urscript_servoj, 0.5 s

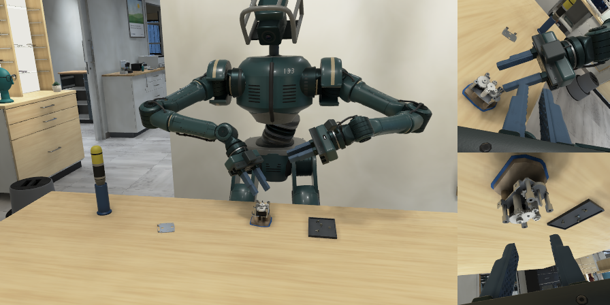R joints 71 38 -93 113 -135 43 -141, 475 -5 104, 45 56 -69, -77 63 1, 38. L joints 53 57 -61 108 -55 46 -31, 443 88 200, 8 -92 -38, -84 -27 47, 15. Torso joints 360. Base. Camera 1529 118 530, -94 -19 -28, -19 98 -3
servoj([1.2449, 0.6689, -1.6164, 1.9683, -2.3639, 0.7452, -2.4655]) # right
rq_move(166) # right
servoj([0.9167, 0.9957, -1.0563, 1.8861, -0.9581, 0.8105, -0.5426]) # left
rq_move(221) # left
set_torso([0.360])
set_base([0.000, 0.000, 0.0000])

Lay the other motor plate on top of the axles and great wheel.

servoj([0.9161, 0.9960, -1.0558, 1.8857, -0.9571, 0.8109, -0.5440]) # left
set_base([0.000, 0.031, 0.0000])
